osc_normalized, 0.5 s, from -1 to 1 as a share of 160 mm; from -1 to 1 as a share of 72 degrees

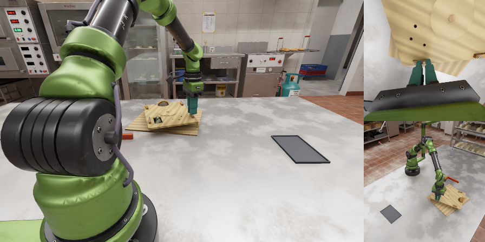R 469 -183 58, 0 0 -100, 95 31 0, 11. Camera -174 -122 314, 90 -2 -43, -3 -100 -1

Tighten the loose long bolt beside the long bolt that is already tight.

[0.025, 0.018, 0.005, -0.003, 0.006, 0.567, 0.76]
